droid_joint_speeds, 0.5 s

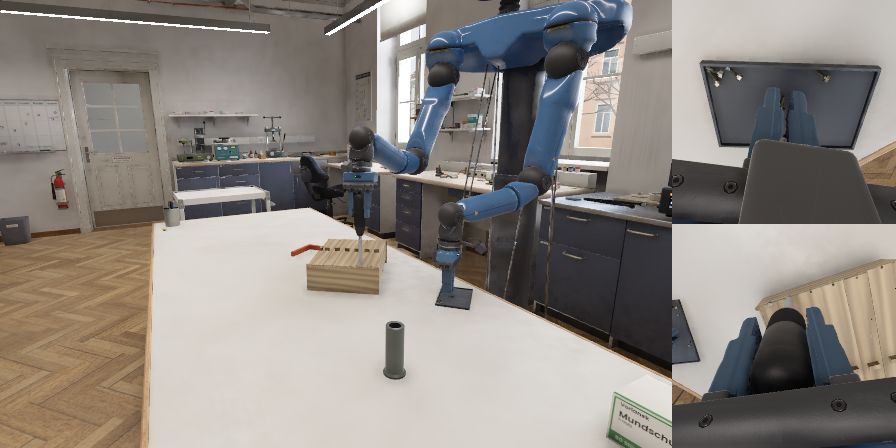R joints -8 28 85 5 -102 160, 624 -117 260, 16 11 -98, 49 -87 -2, 37. L joints -19 7 75 0 -83 -52, 451 87 34, -1 0 -100, -95 -32 1, 8. Torso joints 786. Base. Camera 1428 722 501, -63 -74 -23, -76 65 -2

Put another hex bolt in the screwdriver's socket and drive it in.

[0.00, 0.00, 0.01, 0.00, -0.01, 0.00, 0.70, 0.00, 0.00, 0.00, 0.00, 0.00, 0.00, 0.90, 0.000, 0.000, 0.000, 0.000]
